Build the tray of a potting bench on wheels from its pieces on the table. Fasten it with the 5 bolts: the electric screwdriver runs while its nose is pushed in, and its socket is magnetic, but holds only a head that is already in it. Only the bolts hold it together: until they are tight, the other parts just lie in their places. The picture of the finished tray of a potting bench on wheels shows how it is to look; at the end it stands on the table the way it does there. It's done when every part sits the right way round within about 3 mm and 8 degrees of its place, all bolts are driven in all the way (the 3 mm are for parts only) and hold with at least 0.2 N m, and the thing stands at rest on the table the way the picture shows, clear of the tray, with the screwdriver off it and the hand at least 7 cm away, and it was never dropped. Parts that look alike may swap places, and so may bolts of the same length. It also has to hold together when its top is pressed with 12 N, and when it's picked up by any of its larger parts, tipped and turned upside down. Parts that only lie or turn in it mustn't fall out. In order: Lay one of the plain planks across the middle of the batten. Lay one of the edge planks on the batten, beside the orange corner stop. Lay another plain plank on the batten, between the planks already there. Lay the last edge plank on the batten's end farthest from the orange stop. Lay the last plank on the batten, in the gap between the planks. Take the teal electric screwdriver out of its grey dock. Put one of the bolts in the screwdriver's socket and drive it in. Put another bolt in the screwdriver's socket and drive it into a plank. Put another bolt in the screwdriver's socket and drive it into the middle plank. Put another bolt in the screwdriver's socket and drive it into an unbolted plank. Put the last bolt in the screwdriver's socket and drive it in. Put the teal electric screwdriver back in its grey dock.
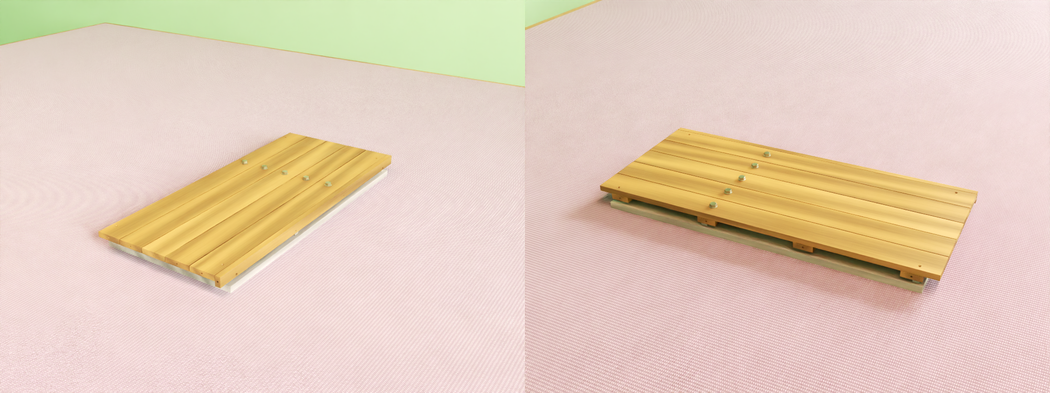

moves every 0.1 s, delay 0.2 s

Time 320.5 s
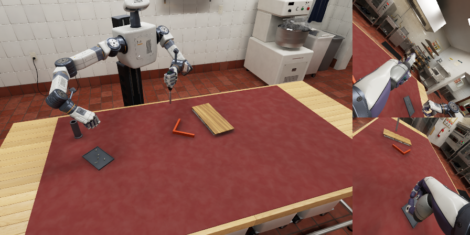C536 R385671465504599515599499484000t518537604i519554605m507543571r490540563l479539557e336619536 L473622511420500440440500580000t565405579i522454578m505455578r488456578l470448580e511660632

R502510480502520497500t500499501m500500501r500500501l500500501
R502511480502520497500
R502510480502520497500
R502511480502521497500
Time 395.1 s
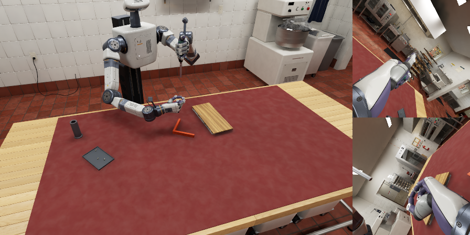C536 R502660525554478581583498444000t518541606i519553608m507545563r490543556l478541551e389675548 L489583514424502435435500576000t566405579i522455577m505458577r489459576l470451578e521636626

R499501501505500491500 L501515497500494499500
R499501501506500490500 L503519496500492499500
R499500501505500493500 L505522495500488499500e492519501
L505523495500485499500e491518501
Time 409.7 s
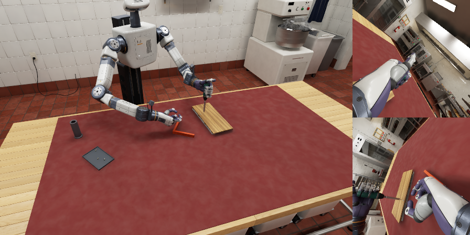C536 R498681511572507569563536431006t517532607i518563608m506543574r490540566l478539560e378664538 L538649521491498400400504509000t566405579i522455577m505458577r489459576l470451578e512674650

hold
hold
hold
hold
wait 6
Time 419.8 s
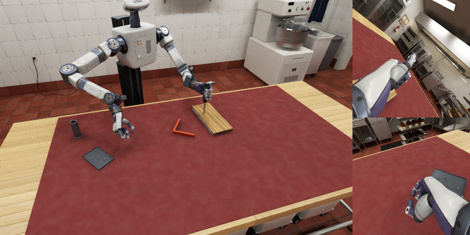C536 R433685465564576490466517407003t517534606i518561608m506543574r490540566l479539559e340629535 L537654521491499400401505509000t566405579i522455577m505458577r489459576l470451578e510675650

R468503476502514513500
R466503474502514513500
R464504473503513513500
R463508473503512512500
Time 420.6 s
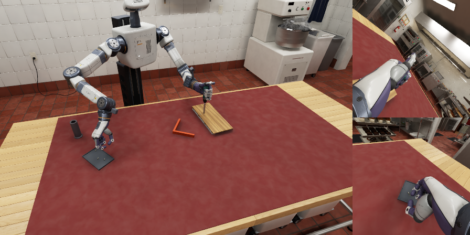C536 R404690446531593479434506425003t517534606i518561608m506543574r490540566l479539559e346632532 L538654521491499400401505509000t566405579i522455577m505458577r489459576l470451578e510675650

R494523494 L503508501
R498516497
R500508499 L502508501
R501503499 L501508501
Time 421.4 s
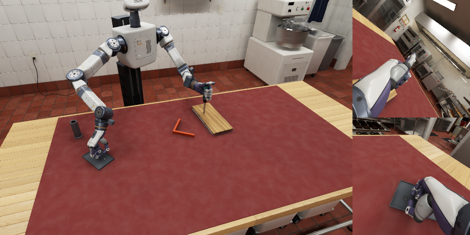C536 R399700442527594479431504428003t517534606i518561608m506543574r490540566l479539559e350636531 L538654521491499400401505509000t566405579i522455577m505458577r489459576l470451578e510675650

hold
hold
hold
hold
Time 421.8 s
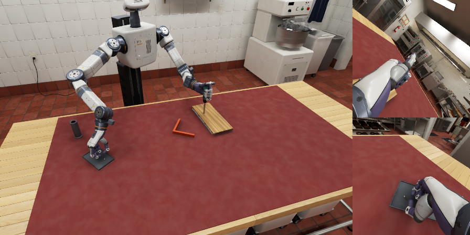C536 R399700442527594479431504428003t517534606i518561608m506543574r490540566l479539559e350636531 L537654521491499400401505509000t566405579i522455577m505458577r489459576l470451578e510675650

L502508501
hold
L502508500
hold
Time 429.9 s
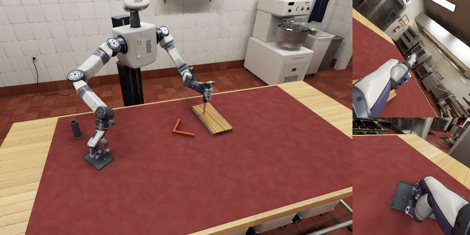C536 R399700441526594478428504431003t517534606i518560608m506543574r490540566l479539559e351636531 L538653521491498400401505509000t566406579i522455577m505458577r489459576l471452578e510675650

R504506496t499497502i499502502m500500502r500500502l500500502
R501505498500501500500t499496502m500500502r500500502l500500502
R500505499m500500502
R501505500m500501501r500500501l500500501
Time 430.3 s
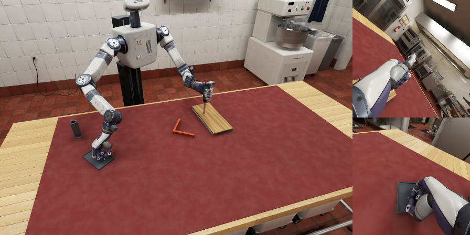C536 R401703439519594471411503454000t518537605i519558607m506543572r490540564l479539558e362642529 L538653521491498400401505509000t566406579i522455577m505458577r489459576l471452578e510675650

R501504500
hold
hold
hold
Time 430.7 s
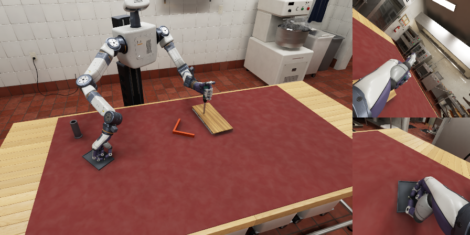C536 R401704439519594471412504454002t517534606i518559608m506544574r490540566l479539559e363643529 L538653521491498400401505509000t566406579i522455577m505458577r489459576l471452578e510675650

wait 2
R500501500
R500502500
R500504500
R500505500t500501500i500499500
R500506500t500502499i500498499
Rt501504499i501497499m500500498r500501498l500500498
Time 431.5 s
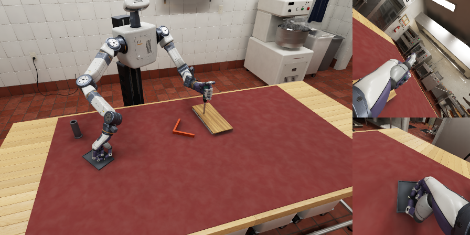C536 R401705439519594471412504454002t517534606i518559608m506544574r490540566l479539559e363643529 L538653521491498400401505509000t566406579i522455577m505458577r489459576l471452578e510675650

Rt501505498i501496499m500500497r500500497l501500497
Rm500500497
Rm500500497r500500497l501501497
R501504500t500502500i500499500m500500497r500500497
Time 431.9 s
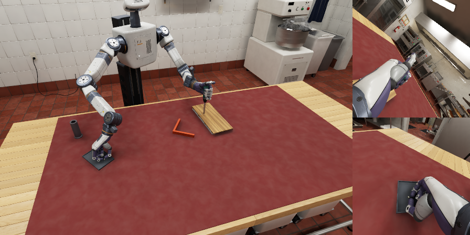C536 R401705439519594471411503454000t518538605i519556606m507544572r490541564l479539558e363643529 L538653521491498400401505509000t566406579i522455577m505458577r489459576l471452578e510675650

Ri500499500m500500497l500500498
R501505500m500500497r500500497l500500498
Rt500502500i500498501m500500497l500500498
Rm500500497r500501497l500501498
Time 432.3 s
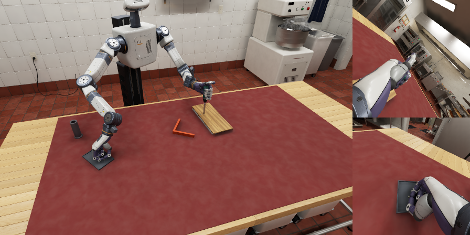C536 R401705439519594471411503454000t518540604i520554605m507544568r490540561l479540555e363643529 L538653521491498400401505509000t566406579i522455577m505458577r489459576l471452578e510675650

Ri500498500m500500497l500501498
Rt500503499i500498500m500501498r500501498
Rm500501498r500501499l500501499
Rl500501499
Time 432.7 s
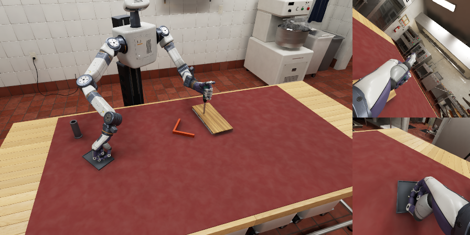C536 R401705439519594471411503454000t518540605i519553606m507544565r490541558l479541552e363643529 L538653521491498400401505509000t566406579i522455577m505458577r489459576l471452578e510675650

Rr499501499
Rr499501499e507525510
Rr500501499
Ri500497500
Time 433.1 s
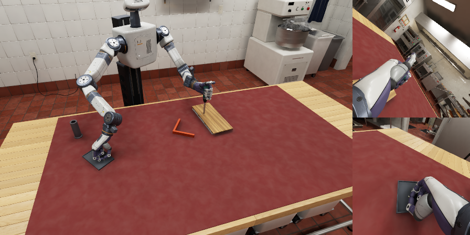C536 R401705439519594471411503454000t518540605i519553606m507545563r490542557l478542551e363643529 L538653521491498400401505509000t566406579i522455577m505458577r489459576l471452578e510675650

hold
hold
L500503499
hold
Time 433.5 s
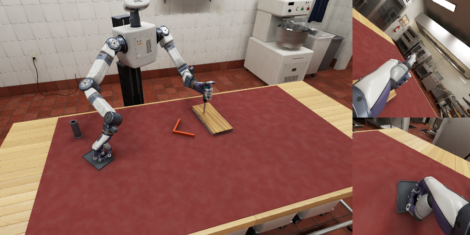C536 R401705439519594471412504453000t519540605i519553606m507545563r490543556l478542551e365649531 L538653521491498400401505509000t566406579i522455577m505458577r489459576l471452578e510675650

hold
hold
hold
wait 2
Rt499504498
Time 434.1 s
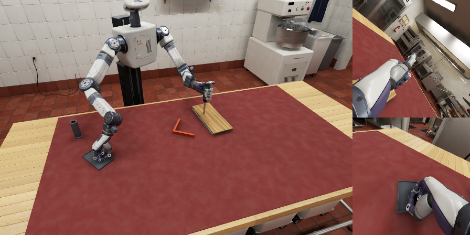C536 R401705439519594471412503454000t519540605i519552606m507545563r490543556l478542551e365649531 L538653521491498400401505509000t566406579i522455577m505458577r489459576l471452578e510675650

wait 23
R500505501 L502502499500499502500
R500502501 L507498498500499505500e506496499
R500499501 L514496498500500508500
R501495500 L520496498501500512500
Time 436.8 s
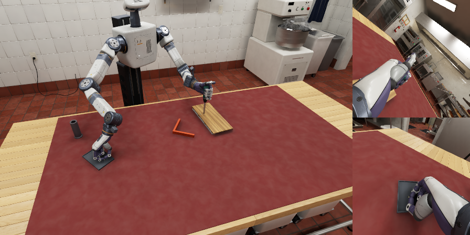C536 R401705439519594471412503454000t519540605i519552606m507545563r490543556l478542551e365649531 L538653521491498400400504508000t566406579i522455577m505458577r489459576l471452578e510675650

R501491499 L524497498501500515500
R500485499t500505498i501497499 L525499498501500516500l500501499
R500482501500499500500 L526502498502500516500
R503478504499498499500 L523504498502500515500e515484498
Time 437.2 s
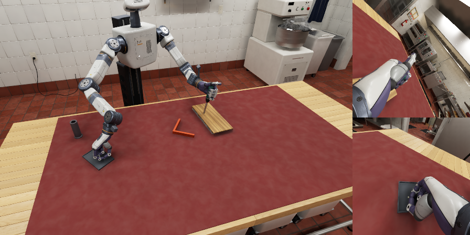C536 R401703439519594471412504454000t517540605i519553607m507545563r490543556l478542551e364649531 L546652520492497400401487508000t566405579i522455578m505458577r489459576l471452578e514671649

R507477507498496499500i500496498 L519505498502500513500l500501499
R510479511497495498500 L514504499501500509500
R513482514496494498500 L511502499501500507500
R515485516496494497500t501505497 L508502500501500505500
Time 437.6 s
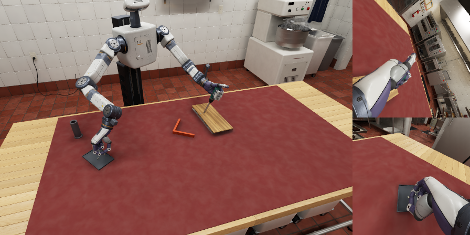C536 R402695440520593470413504451000t517541606i520553607m507545563r490543556l478542551e361646531 L554654519492498400405470508000t566405579i522455578m505458576r489460576l471453577e519666648

R516487516496493497500 L506502500501500504500
R517491516496492497500 L503500500
R517494517496492497500
R517495517496492497500e488494503 L500498501
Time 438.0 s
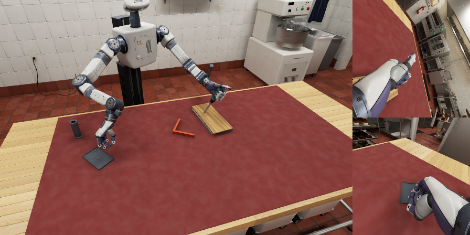C536 R409688446527590467418503443000t517541606i519553607m507545563r490543556l478542551e355644532 L558655519492498400408462508000t566405579i522455577m505458576r489460576l471453577e521664647

R517495516495491496500 L500498501
R517495516495491496500 L499497501
R518495516496491496500 L499496500
R518494516496491496500 L499494500
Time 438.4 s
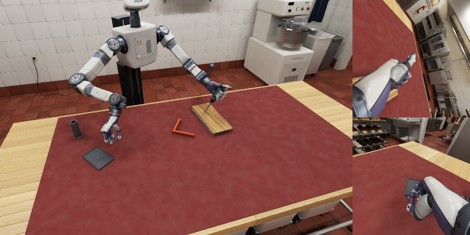C536 R416686452533588465424503435000t517541606i519553607m507545563r490543556l478542551e351643534 L558655519492498400408462508000t566405579i522455577m505458576r489460576l471453577e521663647

R517495516495490495500 L500493500
R516495516495490495500 L500492500e505495500
R516495516496490495500 L500492500
R516495515496491495500 L499491500
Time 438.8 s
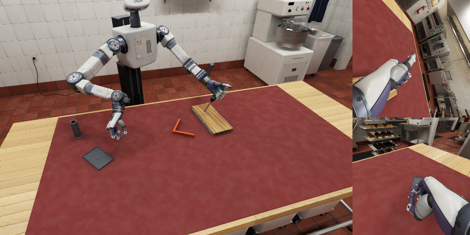C536 R424684459544582464434502425000t517541606i519553607m507545563r490543556l478542551e347641535 L558653519492498400408462508000t566405579i522455577m505458576r489460576l471453577e522663647

R516496515496490494500 L499490500
R514496515496490494500 L498488501
R514496515496490494500 L497486501
R515496515496490494500 L494483501501500499500
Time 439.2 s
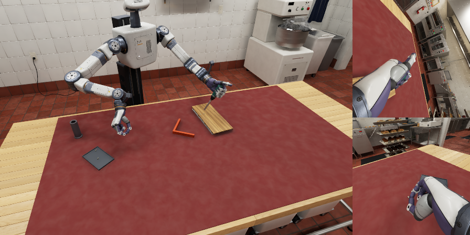C536 R430682464553578466443502418000t517541606i519553607m507545563r490543556l478542551e343640536 L558650519492498400408462508000t566405579i522455577m505458576r489460576l471453577e523661647

R515497515496490494500 L493481501501500498500e504494499
R515497514497489494500 L489478501500500497500
R515497514497490493500 L487475501500500497500e503494498
R515497514497490493500 L484473501500500496500
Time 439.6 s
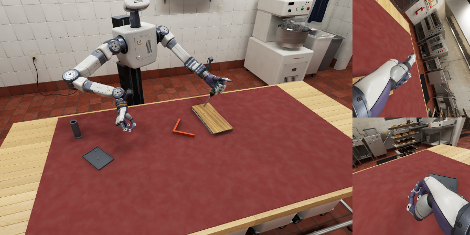C536 R436680470563571469455501411000t517541606i519553607m507545563r490543556l478542551e340638538 L556644520492498400407464508000t566405579i522455577m505458576r489460576l471453577e524660647

R514497514497490493500e495494501 L483473501500500495500e503493497
R513497513497489494500 L481474501500500495500
R513497512498490493500 L479472501500500494500
R513497512499490493500 L478471500500500493500e501493494
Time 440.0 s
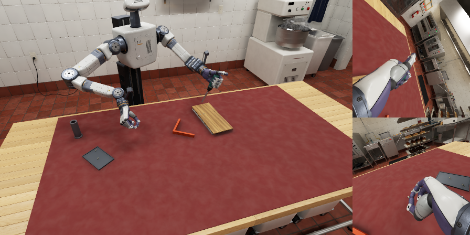C536 R443679476573564476468501405000t517541606i519553607m507545563r490543556l478542551e338637539 L550634520492498400405469508000t566405579i522455577m505458576r489460576l471453577e525658646

R512496511498490493500 L479471500500500493500
R512497511498490494500 L481472500500500494500
R513497511499491494500t502505497 L482474501500500494500
R514497511499491494500 L482475501499500494500e501491494
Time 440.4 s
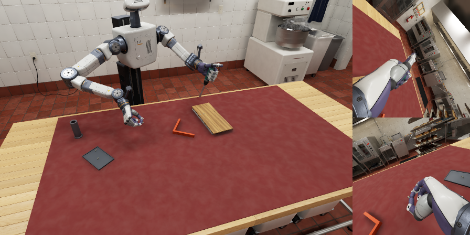C536 R448678481581557485482500402000t517541606i519553607m507545563r490543556l478542551e337636539 L542623521493498400403477508000t566405579i522455577m505458576r489460576l471453577e525655644

R514497511499491494500 L483476500500500494500
R513497510499492494500 L483476500500500494500
R512497509500492494500 L484476500500501494500
R510498509500493494500 L484478500500501495500
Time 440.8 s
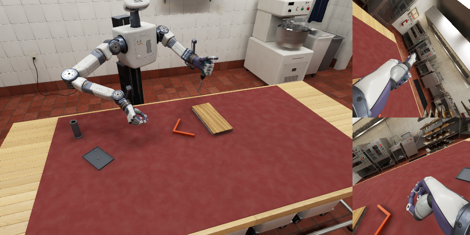C536 R455676486587549496496499400000t518540606i519552607m507545563r490543556l478542551e337638540 L535612521493498400401486508000t566405579i522455577m505458576r489460576l471453577e525652641

R510498508500493495500 L485479499500500495500e501490492
R509498509500493495500 L486481500500500496500
R509498509500493495500 L487482500500500496500
R509498509500494496500 L487481501500500496500
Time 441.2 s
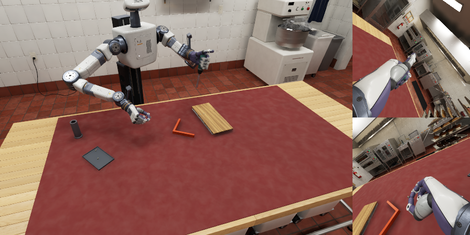C536 R458675489590543503504499400000t518540606i519552607m507545563r490543556l478542551e338641541 L529605521492497400401493508000t566405579i522455577m505458576r489460576l471453577e525649638

R510498509500494496500 L486481502500500496500
R510497508500494495500 L486482502500500497500e501489494
R511498508500493495500 L487482501500500497500
R511497508501493495500 L488482501500500497500
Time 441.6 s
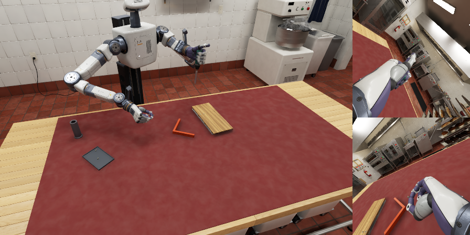C536 R463674493592537512514499401000t518540606i519552607m507545563r490543556l478542551e339644541 L523597521492497400400499508000t566405579i522455577m505458576r489460576l471453577e524646635

R511498508501492495500 L488482501501500497500
R511498509501492495500 L488483501
R513498511501491494500 L487483501500500498500
R514497512501491494500 L488484501500500498500
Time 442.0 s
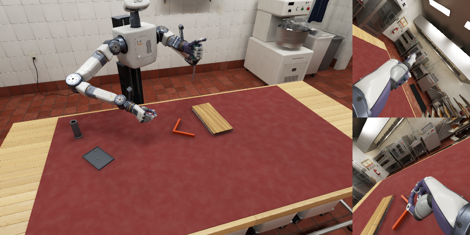C536 R467673497593531522524498403000t518540606i519552607m507545563r490543556l478542551e341646540 L519590522492497400400502508000t566405579i522455577m505458576r489460576l471453577e524642632

R515497513502490493500 L489485502e499489495
R517496513502489493500 L490487502l500501499
R519496515503488492500 L492490501
R522495516503488492500 L495494500
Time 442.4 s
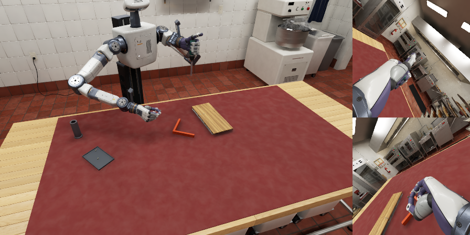C536 R473672502591522534536498407000t518540606i519552607m507545563r490543556l478542551e345648539 L514584522492497400400504508000t566405579i522455577m505458576r489460576l471453577e523639629

R523496517504488492500 L498496499
R524495518504487492500e523510493
R524494519505486492500t500506497
R525494520505487492500
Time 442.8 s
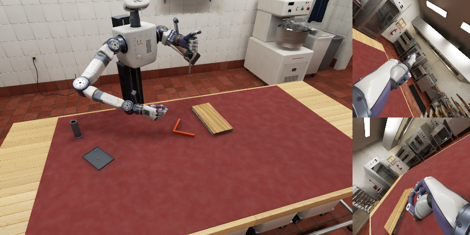C536 R480670508587512548548497413000t518540606i519552607m507545563r490543556l478542551e353650537 L512582522492497400400504508000t566405579i522455577m505458576r489460576l471454577e522637628

R526493521505487493500
R527494524505487493500
R528492524505487493500
R529493524506488494500
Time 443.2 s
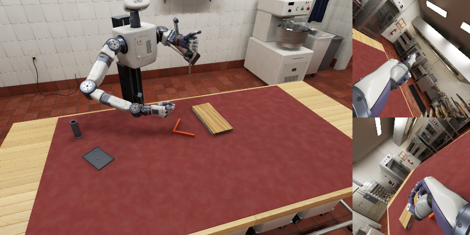C536 R491667517576498565565496424000t518541606i519553607m507545563r490543556l478542551e363654534 L512582522492497400400504508000t566405579i522455577m505458576r489460576l471454577e522637627

R531492524506489494500
R533493525505490495500
R533493526504491496500
R530493524504492497500
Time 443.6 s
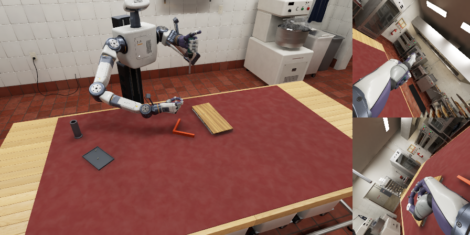C536 R502663527564487576576495435000t518541606i519552607m507545563r490543556l478542551e376657533 L512582522492497400400504508000t566405579i522455577m505458576r489460576l471454577e522637628

R524494520503494498500
R518495516
R513497512
R508498507500500500500
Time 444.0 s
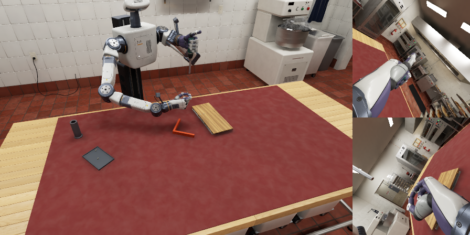C536 R513661536555481581582495443000t518541606i519552607m507545563r490543556l478542551e389659533 L512582522492497400400504508000t566405579i522455577m505458576r489460576l471454577e522637628

hold
hold
hold
hold
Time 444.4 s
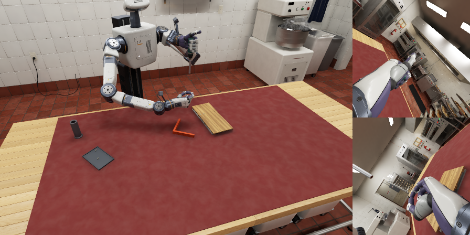C536 R516660538555480581582495443000t518541606i519552607m507545563r490543556l478542551e392659534 L512582522492497400400504508000t566405579i522455577m505458576r489460576l471454577e522637628

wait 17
Ri501497499
hold
hold
Rt501505496
hold
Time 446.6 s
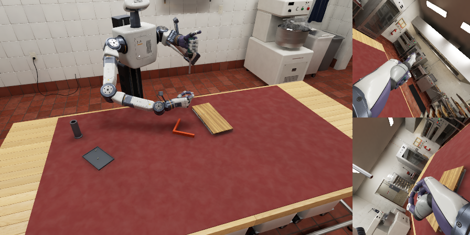C536 R516660538555480581582495443000t518541606i520553607m507545563r490543556l478542551e392659534 L512582522492497400400504508000t566405579i522455577m505458576r489460576l471454577e522637628

hold
hold
hold
hold
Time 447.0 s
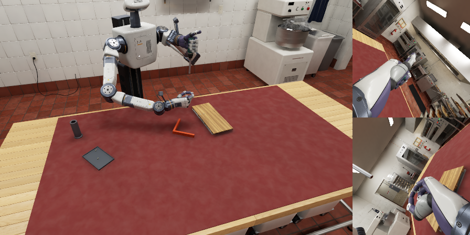C536 R516660538555480581582495443000t518541606i520553607m507545563r490543556l478542551e392659534 L512582522492497400400504508000t566405579i522455577m505458576r489460576l471454577e522637628

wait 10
R500500501502501499500 L500502500
R499500501503503497500 L500505500
R499501502504504496500 L501509500501499499500
R499501501504505496500 L501512499500498499500e501505503
R499501502505505496500 L502514499500498500500
R499500501505505496500 L503514499500498500500
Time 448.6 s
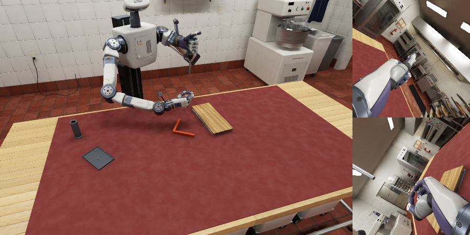C536 R516660539557476579580495441000t518541606i520553607m507545563r490543556l478542551e392662536 L513583522492497400400505508000t566405579i522455577m505458576r489460576l471454577e522638628

R500500501505504497500 L503516500501497500500
R501500501504504497500 L502519500501496500500
R500500501504504497500 L501522500501496500500
R500500501503504497500 L501522500500496500500e496512504
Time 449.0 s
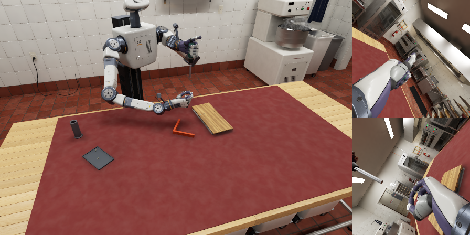C536 R516660539560469573576495435000t518541606i520553607m507545563r490543556l478542551e391668540 L514589522495497400400505505000t566405579i522455577m505458576r489460576l471454577e522641629

Re501508510 L501523501500495500500
R500500500501501499500 L502525501500495500500
L502526501501496500500
L502524500501497500500e497512505
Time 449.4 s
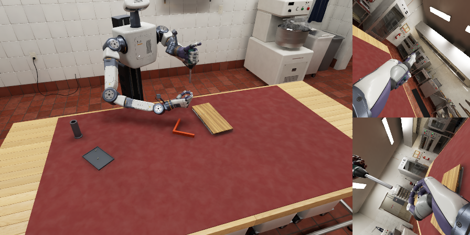C536 R516660539562464569573495432000t518541606i520553607m507545563r490543556l478542551e391672544 L514598522501497400400505499000t566405579i522455577m505458576r489460576l471454577e520646630

L501519500
L501514500
L501509500
hold
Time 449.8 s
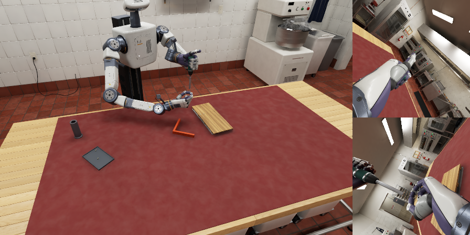C536 R516660539562463569573495431000t518541606i520553607m507545563r490543556l478542551e391672545 L515608522505497400400505495000t566405579i522455577m505458576r489460576l471454577e518652632

hold
hold
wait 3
Rt502505496
hold
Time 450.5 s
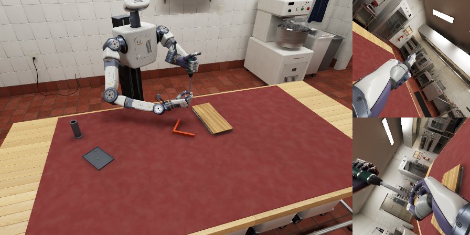C536 R516660539562463569573495431000t518541606i520553607m507545563r490543556l478542551e391672545 L516610522505497400400505495000t566405579i522455577m505458576r489460576l471454577e518653633

hold
hold
Rt501505497
hold
